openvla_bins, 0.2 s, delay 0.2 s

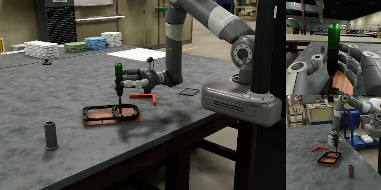R -89 -55 1421, -83 11 -54, -55 -25 80, 24, tips 0 -26 175, 30 21 178, 0 21 178, -30 21 178. Base. Camera 542, -1 -95 -30

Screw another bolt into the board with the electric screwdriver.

127 128 128 128 128 128 16 128 128 128 128 128 128 128 128 128 128 128 128 128 128 128
